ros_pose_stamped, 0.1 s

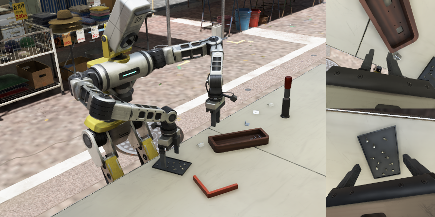R 401 -42 45, 0 0 -100, -31 95 0, 110. L 400 260 98, 0 0 -100, 27 -96 0, 33. Base. Camera 1399 -932 930, -68 59 -43, 68 73 -6
right_pose: {position: {x: 0.4008, y: -0.0415, z: 0.0451}, orientation: {x: 0.157, y: -0.988, z: -0.001, w: 0.002}}
right_gripper: {position: 0.1098}
left_pose: {position: {x: 0.4002, y: 0.2598, z: 0.0975}, orientation: {x: 0.991, y: 0.134, z: -0.001, w: 0.002}}
left_gripper: {position: 0.0334}
base: {forward: 0.0000, left: 0.0000, turn_left: 0.000}

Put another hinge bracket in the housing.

right_pose: {position: {x: 0.3999, y: -0.0683, z: 0.0608}, orientation: {x: 0.126, y: -0.992, z: -0.001, w: 0.002}}
left_pose: {position: {x: 0.4003, y: 0.2598, z: 0.0976}, orientation: {x: 0.991, y: 0.134, z: -0.001, w: 0.002}}
